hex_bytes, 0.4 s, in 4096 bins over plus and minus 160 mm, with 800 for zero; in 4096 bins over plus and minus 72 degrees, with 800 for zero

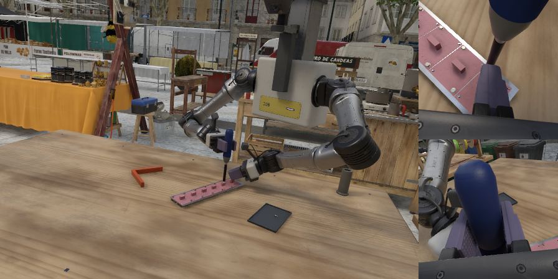R 106 337 1088, 49 -2 -87, -87 0 -49, 31. L 132 456 1088, -86 48 16, 19 0 98, 0. Base. Camera 501, 2 28 96, 100 -9 0

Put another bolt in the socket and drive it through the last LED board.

800800800800800800FF7800800800800800800FFF800800800
